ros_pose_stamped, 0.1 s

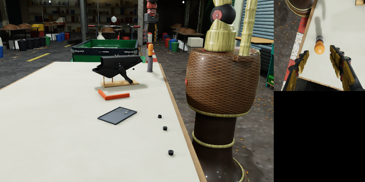R 406 -398 245, -1 0 -100, 91 41 -1, 62. Base. Camera 461 1291 400, 2 -95 -31, -100 -3 1
pose: {position: {x: 0.4056, y: -0.3978, z: 0.2451}, orientation: {x: -0.545, y: -0.838, z: 0.002, w: 0.003}}
gripper: {position: 0.0618}
base: {forward: 0.0000, left: 0.0000, turn_left: 0.000}

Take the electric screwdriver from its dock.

pose: {position: {x: 0.4038, y: -0.3951, z: 0.2294}, orientation: {x: -0.545, y: -0.838, z: -0.001, w: 0.002}}
gripper: {position: 0.0498}
base: {forward: 0.0000, left: -0.0001, turn_left: 0.000}
